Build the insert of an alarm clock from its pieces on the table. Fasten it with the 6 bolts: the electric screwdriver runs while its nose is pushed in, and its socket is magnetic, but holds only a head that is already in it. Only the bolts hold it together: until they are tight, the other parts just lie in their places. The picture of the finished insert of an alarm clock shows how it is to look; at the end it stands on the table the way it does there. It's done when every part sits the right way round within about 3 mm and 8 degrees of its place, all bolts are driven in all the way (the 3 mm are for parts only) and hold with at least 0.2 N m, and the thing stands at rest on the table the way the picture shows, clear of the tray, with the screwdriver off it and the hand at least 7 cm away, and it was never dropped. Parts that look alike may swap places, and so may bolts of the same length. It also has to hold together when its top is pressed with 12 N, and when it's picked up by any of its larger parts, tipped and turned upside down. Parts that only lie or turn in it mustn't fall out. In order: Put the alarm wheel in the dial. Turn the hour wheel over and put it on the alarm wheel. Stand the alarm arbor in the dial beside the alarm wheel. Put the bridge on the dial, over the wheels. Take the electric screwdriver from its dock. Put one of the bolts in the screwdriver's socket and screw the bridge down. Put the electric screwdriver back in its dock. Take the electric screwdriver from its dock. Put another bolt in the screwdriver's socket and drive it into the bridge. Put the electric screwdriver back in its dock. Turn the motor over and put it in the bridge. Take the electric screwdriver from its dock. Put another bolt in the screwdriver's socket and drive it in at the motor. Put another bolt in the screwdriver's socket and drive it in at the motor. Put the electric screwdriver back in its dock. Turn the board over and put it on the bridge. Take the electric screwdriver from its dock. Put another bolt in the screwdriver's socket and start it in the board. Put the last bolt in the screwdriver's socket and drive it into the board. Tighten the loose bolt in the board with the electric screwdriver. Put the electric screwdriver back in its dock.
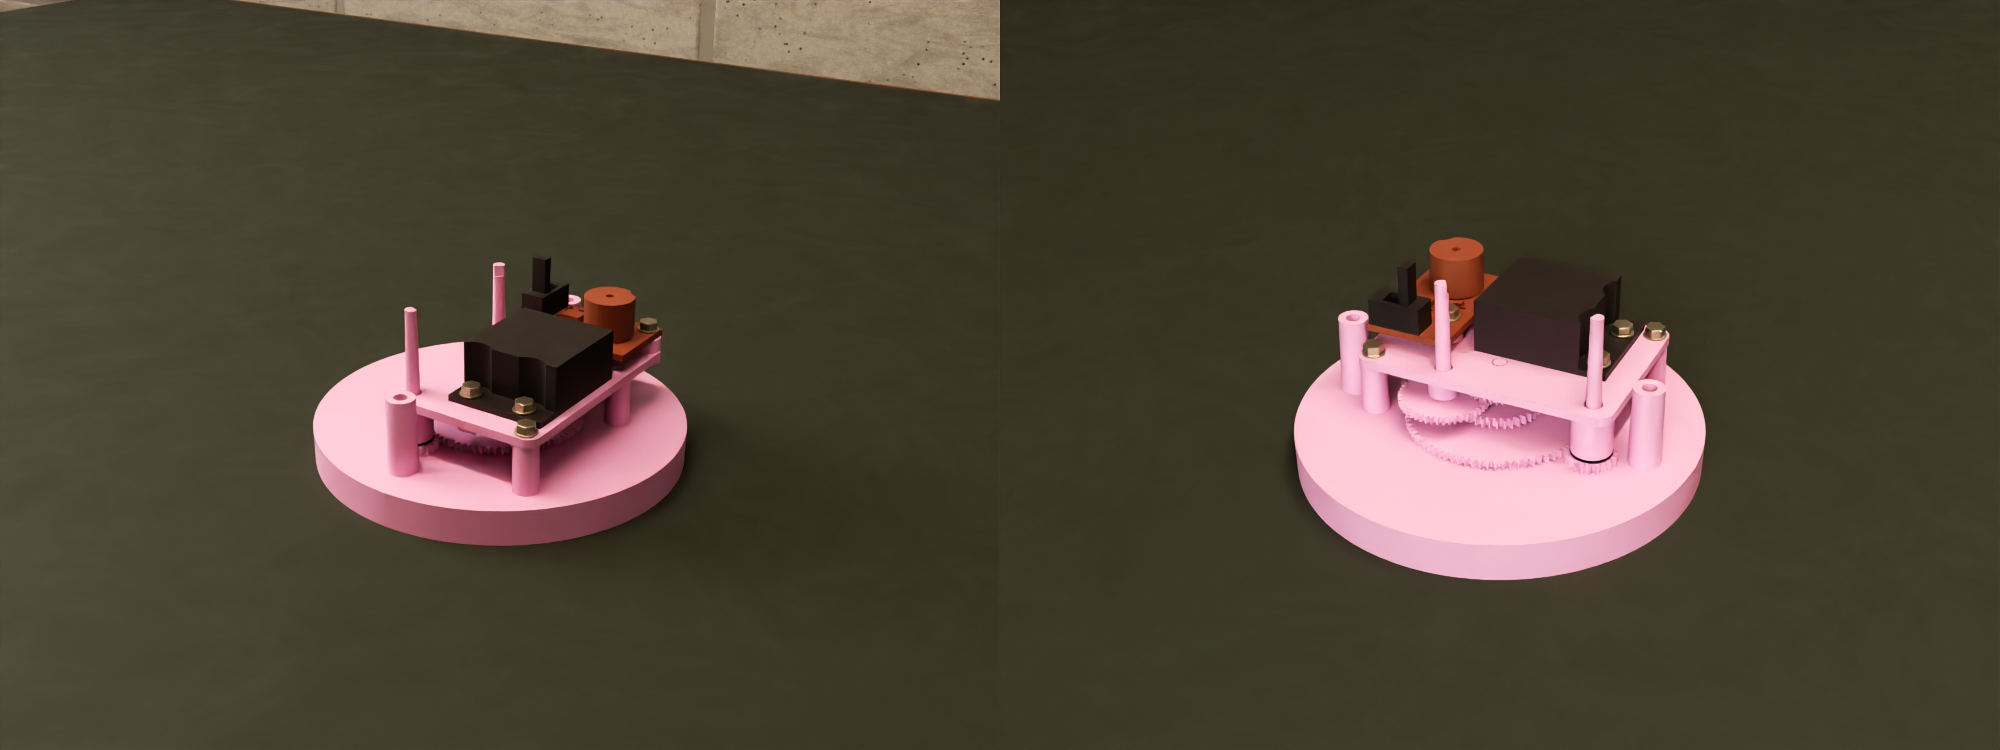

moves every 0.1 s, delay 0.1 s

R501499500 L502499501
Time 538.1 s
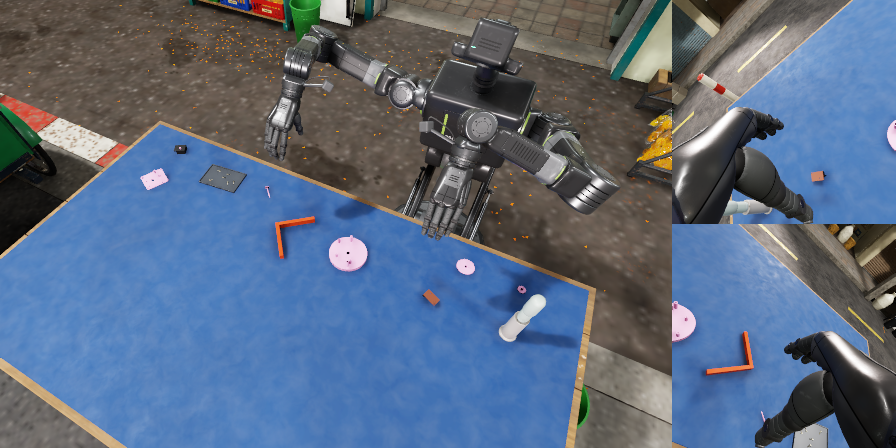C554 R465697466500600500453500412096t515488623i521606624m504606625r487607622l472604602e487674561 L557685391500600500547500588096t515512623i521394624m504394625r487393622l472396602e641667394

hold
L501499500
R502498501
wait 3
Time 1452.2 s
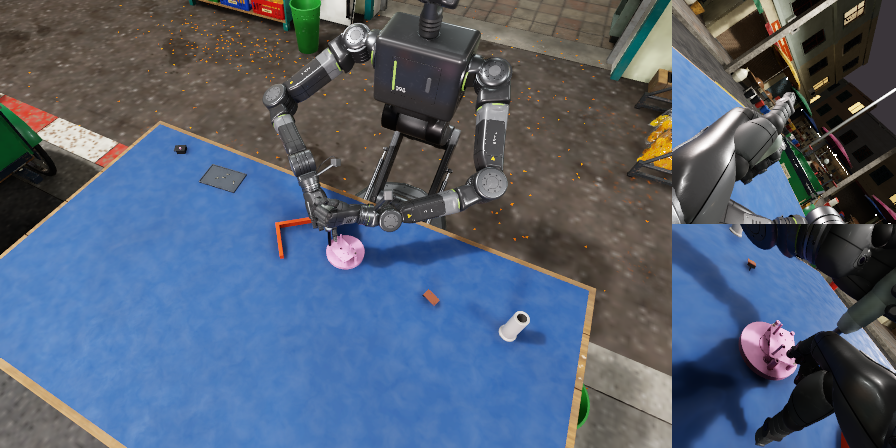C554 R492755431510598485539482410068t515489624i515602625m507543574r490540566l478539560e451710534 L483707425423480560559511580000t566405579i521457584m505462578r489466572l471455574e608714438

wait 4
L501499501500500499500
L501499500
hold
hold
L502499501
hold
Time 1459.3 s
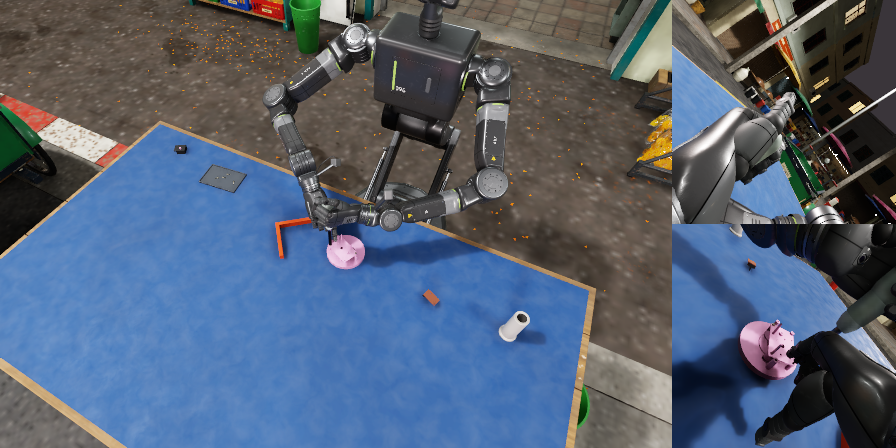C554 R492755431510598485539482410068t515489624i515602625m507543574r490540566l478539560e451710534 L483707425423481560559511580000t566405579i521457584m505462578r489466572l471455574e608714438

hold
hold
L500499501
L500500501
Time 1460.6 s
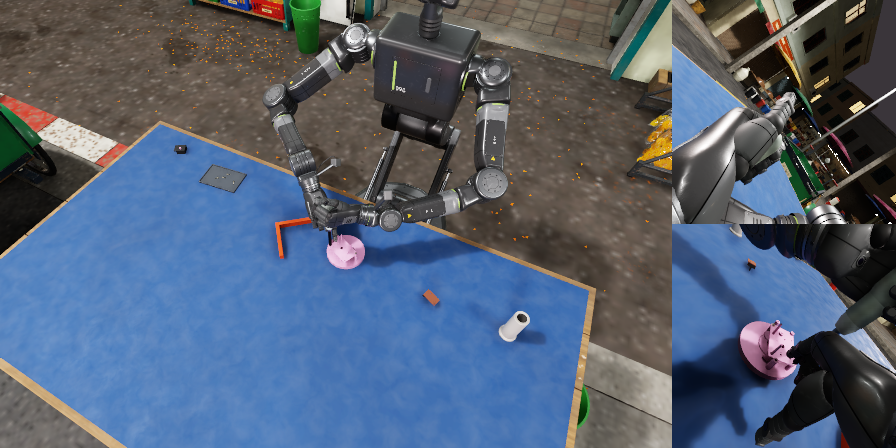C554 R492755431510598485539482410068t515489624i515602625m507543574r490540566l478539560e451710534 L483707425423481560559511580000t566405579i521457584m505462578r489467572l471455574e608714438

hold
hold
hold
hold
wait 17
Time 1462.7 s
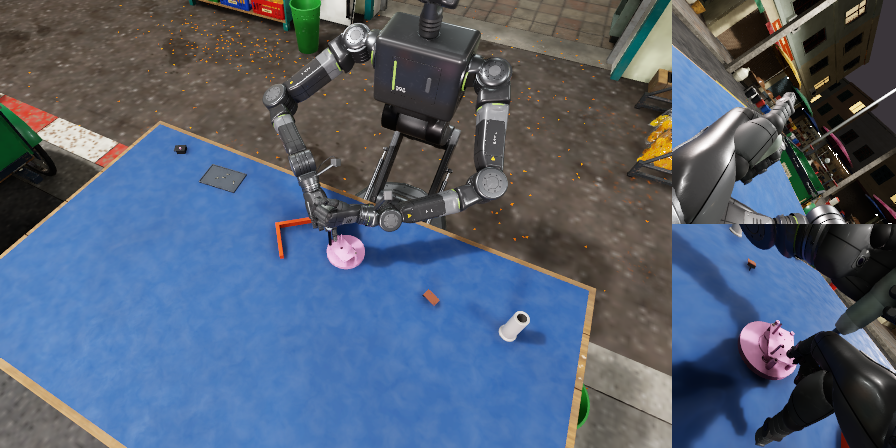C554 R492755431510598485539482410068t515489624i515602625m507543574r490540566l478539560e451710534 L483707425423481560559511580000t566405579i521457584m505462578r489467572l471455574e608714438

hold
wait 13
L501499501
L501502501
L501505501
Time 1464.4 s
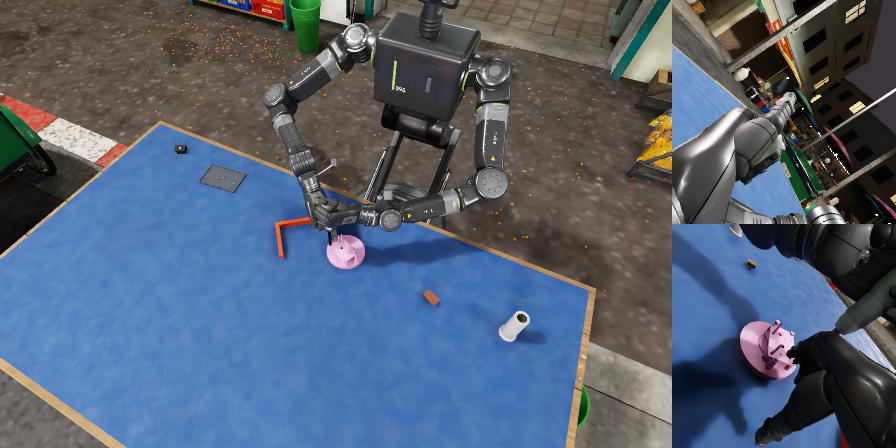C554 R492755431510598485539482410068t515489624i515602625m507543574r490540566l478539560e451710534 L483707425423481560559511580000t566405579i521457584m505462578r489467572l471455574e608714438

L501508501
L501509500
L501511500
L501512500
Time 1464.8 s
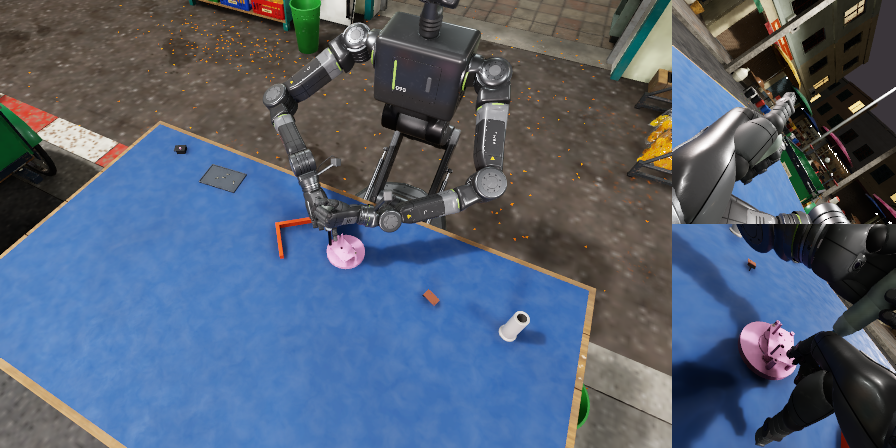C554 R492754432510598485539482410068t515489624i515602625m507543574r490540566l478539560e451710533 L483708426423481561560512579000t566405579i521457584m505462578r489467572l471455574e607714438

L501513500m500500494
L501515499
L501515498502499500500
L502516498
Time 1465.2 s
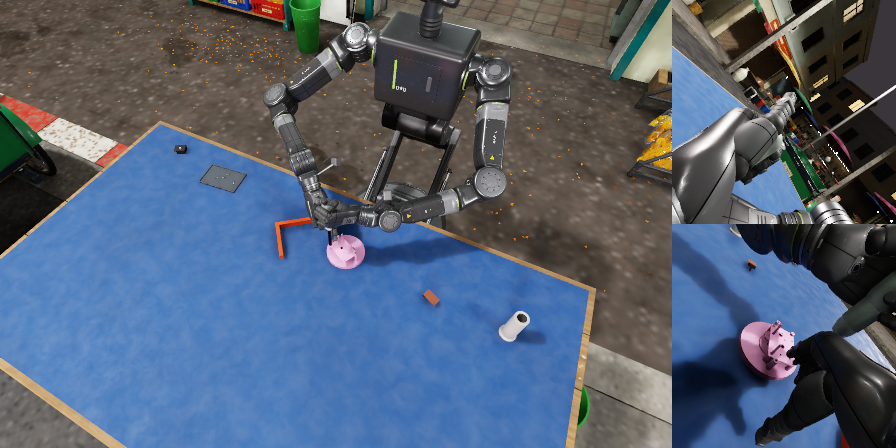C554 R492754432510598485539482410068t515489624i515602625m507543574r490540566l478539560e451710533 L483709426423482561560513579000t567406579i521457584m505463578r489467572l471455574e607714438

L502516498
hold
L502517497
hold
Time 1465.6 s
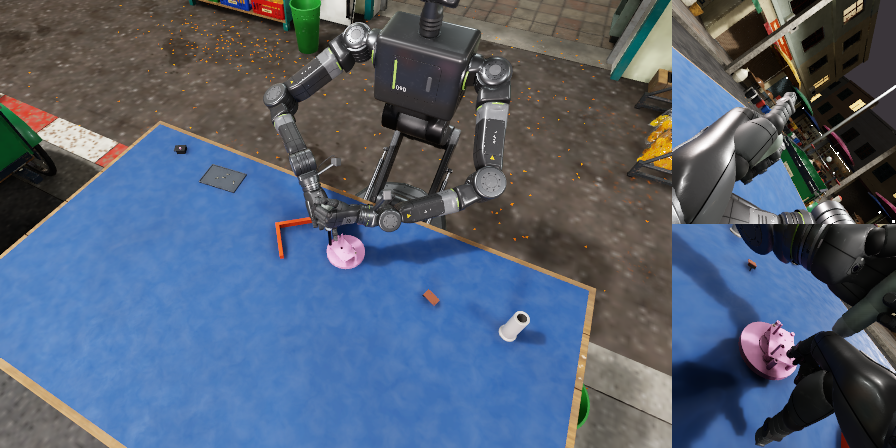C554 R492754432510598485539482410068t515489624i515602625m507543574r490540566l478539560e451710533 L483709426422483561559513579000t567406579i521457584m505463578r489467572l471455574e607715439

hold
hold
L502517497
hold
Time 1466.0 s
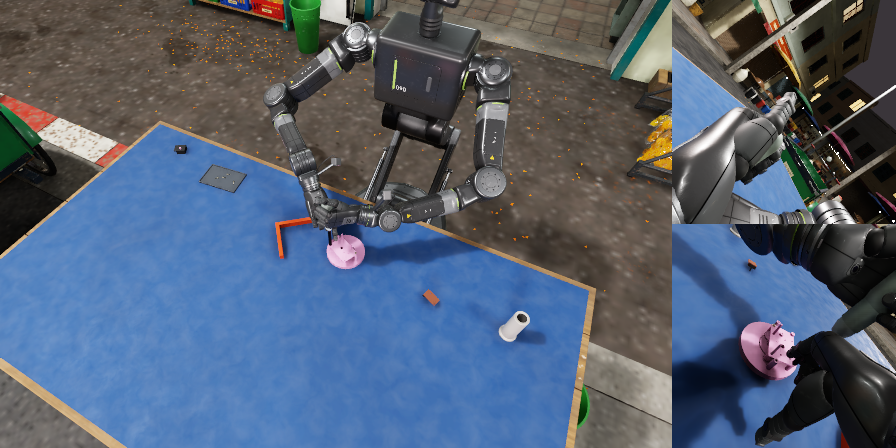C554 R492754432510598485539482410068t515489624i515602625m507543574r490540566l478539560e451710533 L483709426423483561559513579000t567406579i521457584m505463578r489467572l471455574e607715439

hold
L502517497
hold
L502517497
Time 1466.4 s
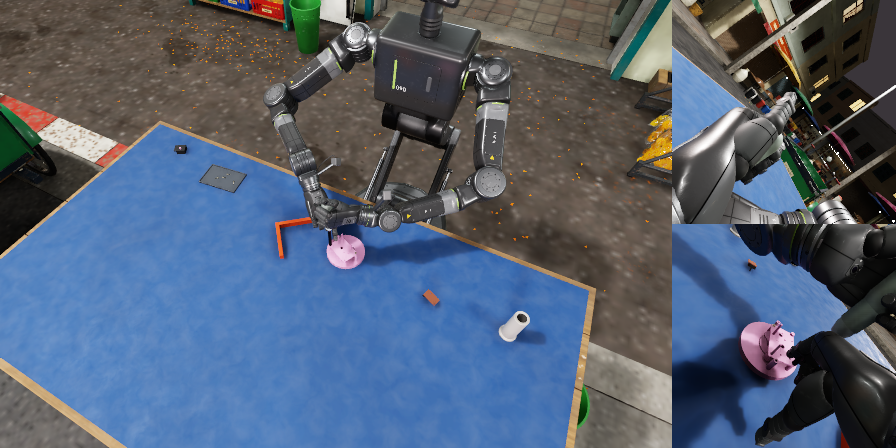C554 R492754432510598485539482410068t515489624i515602625m507543574r490540566l478539560e451710533 L483709426423483561559513579000t567406579i521457584m505463578r489467572l471455574e607715439

hold
L502517497
hold
L502518497
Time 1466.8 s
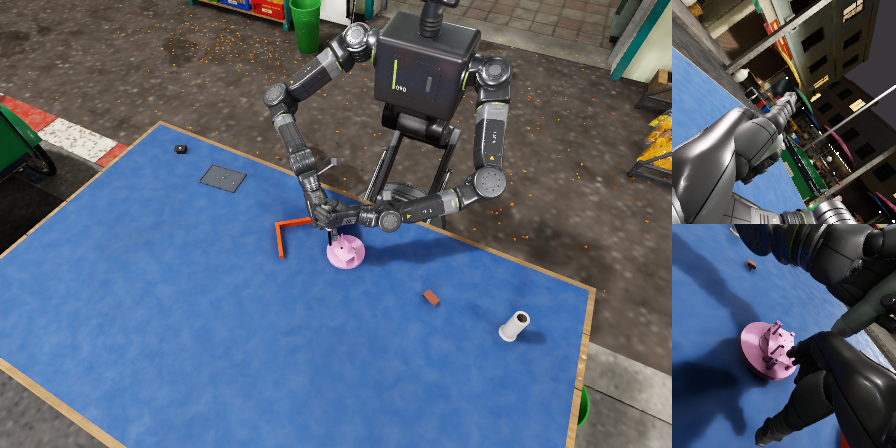C554 R492754432510598485539482410068t515489624i515602625m507543574r490540566l478539560e451710533 L483709426423483561559513579000t567406579i521457584m505463578r489467572l471455574e607715439

hold
hold
hold
L502517497
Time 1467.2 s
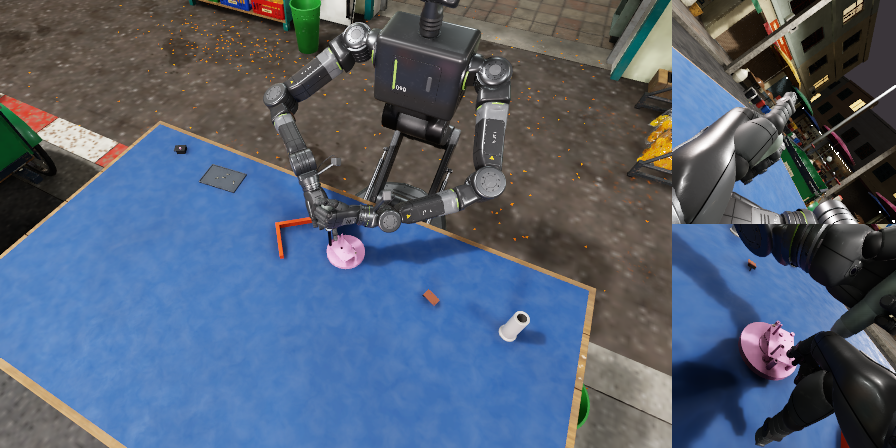C554 R492754432510598485539482410068t515489624i515602625m507543574r490540566l478539560e451710533 L482710426423483561559513579000t567406579i521457584m505463578r489467572l471455574e607715439

hold
hold
L502517497
hold
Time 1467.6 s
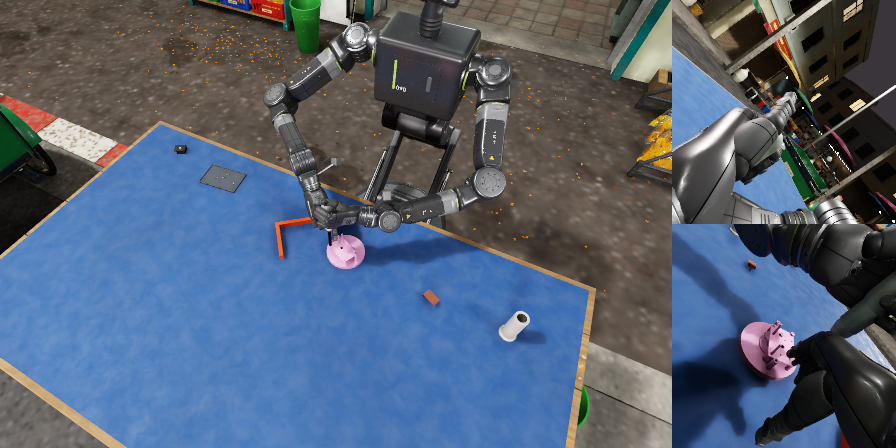C554 R492754432510598485539482410068t515489624i515602625m507543574r490540566l478539560e451710533 L482710426422483561559513579000t567406579i521457584m505463578r489467572l471455574e607715439

hold
L502518498
hold
Lr500499495
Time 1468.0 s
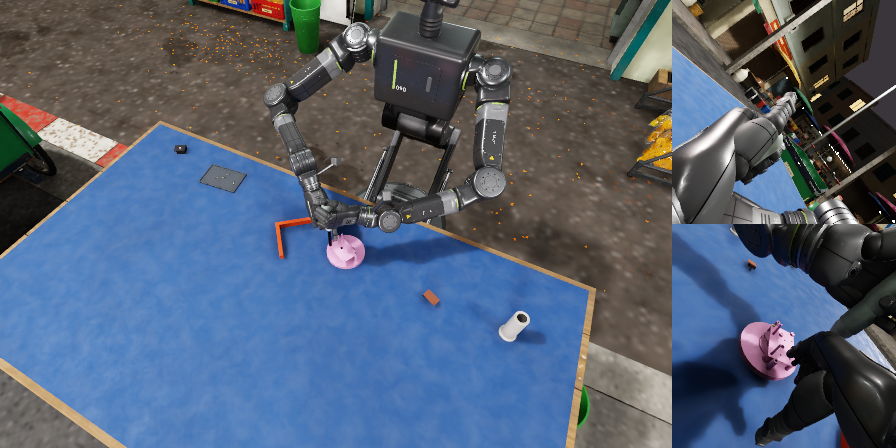C554 R492754432510598485539482410068t515489624i515602625m507543574r490540566l478539560e451710533 L482710426422483561559513579000t567406579i521457584m505463578r489467572l471455574e607715439

hold
hold
Ll500501498
L502517497
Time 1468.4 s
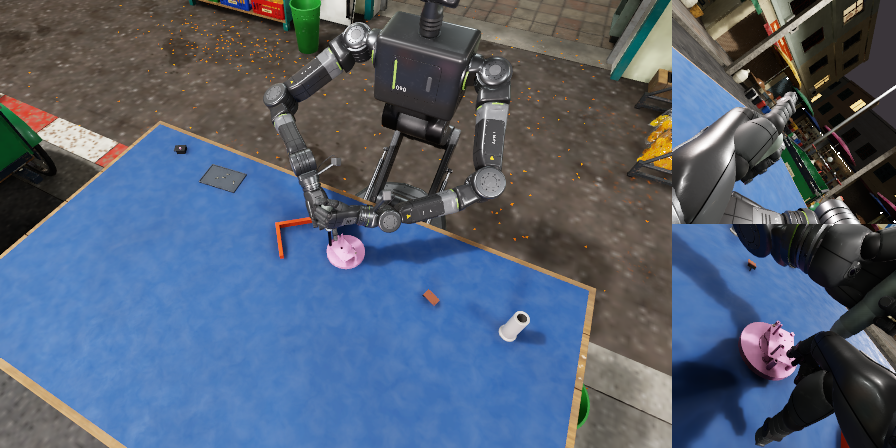C554 R492754432510598485539482410068t515489624i515602625m507543574r490540566l478539560e451710533 L482710427422483561559513580000t568406579i521456584m505463578r489467572l471455574e607715439

hold
hold
Le498504503
hold
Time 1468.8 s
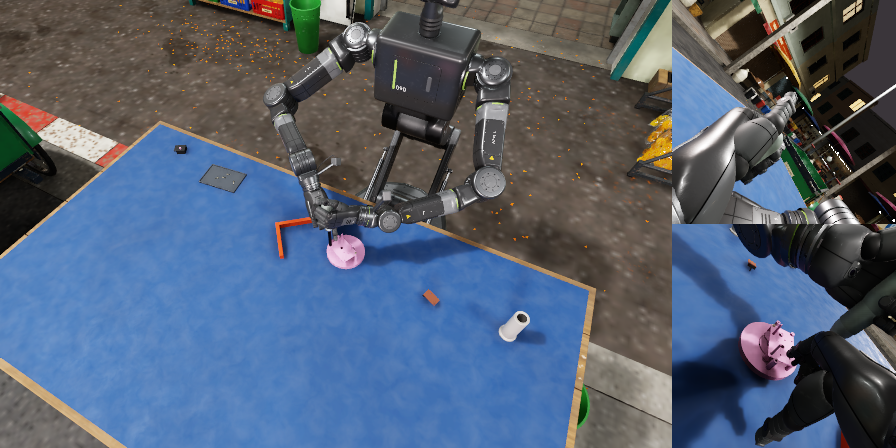C554 R492754432510598485539482410068t515489624i515602625m507543574r490540566l478539560e451710533 L482710427423483561559513579000t568406579i521456584m505463578r489467572l471455574e606714438

hold
hold
hold
hold
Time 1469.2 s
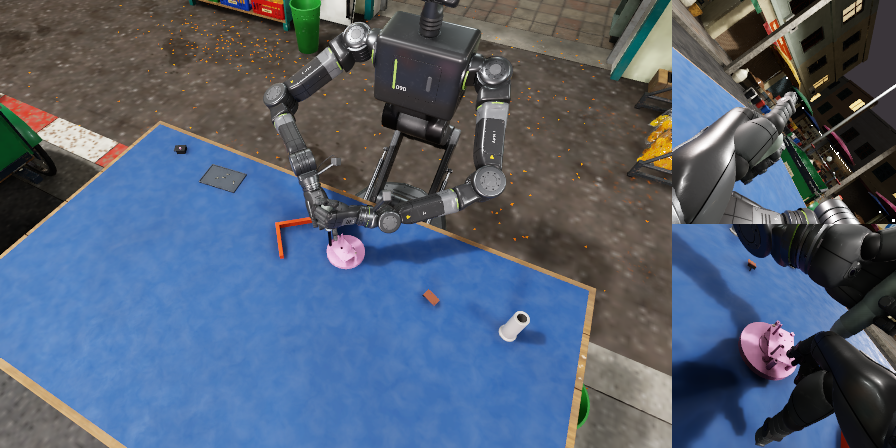C554 R492754432510598485539482410068t515489624i515602625m507543574r490540566l478539560e451710533 L482710427423483561559513579000t568406579i521456584m505463578r489467572l471455574e606714438

hold
hold
hold
hold
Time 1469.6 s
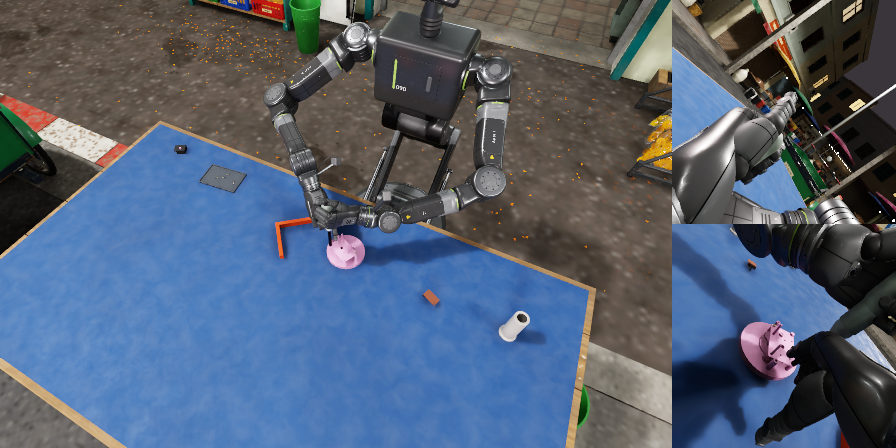C554 R492754432510598485539482410068t515489624i515602625m507543574r490540566l478539560e451710533 L482710427423483561559513579000t568406579i521456584m505463578r489467572l471455574e606714438

hold
hold
hold
hold
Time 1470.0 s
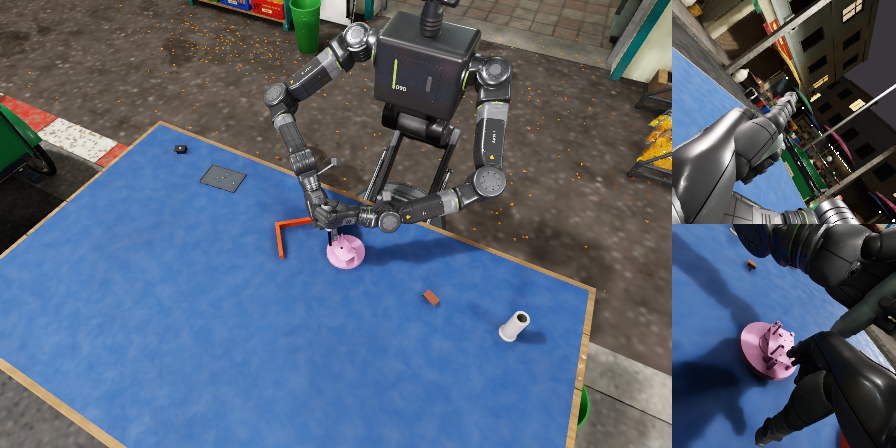C554 R492754432510598485539482410068t515489624i515602625m507543574r490540566l478539560e451710533 L482710427423483561559513579000t568406579i521456584m505463578r489467572l471455574e606714438

hold
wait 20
L502515497
L502510496
L502505496
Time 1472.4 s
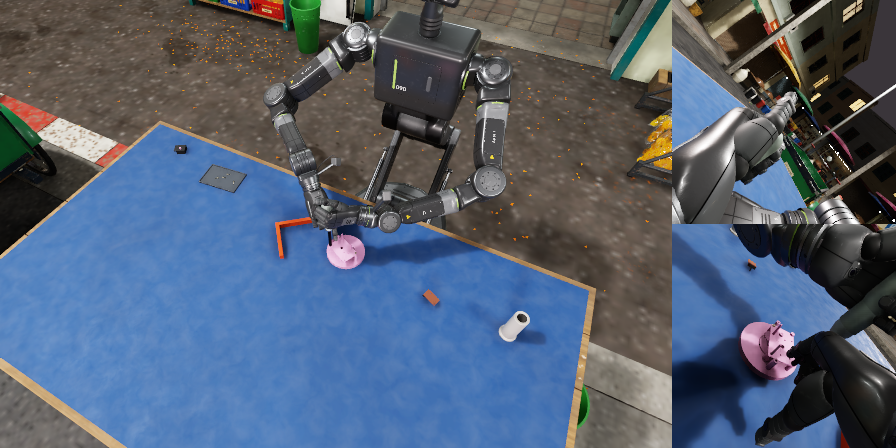C554 R492754432510598485539482410068t515489624i515602625m507543574r490540566l478539560e451710533 L482710426422483561559513579000t568406579i521456584m505463578r489467572l471455574e607714438

L503500497
L503497499
L503497500
L502498501
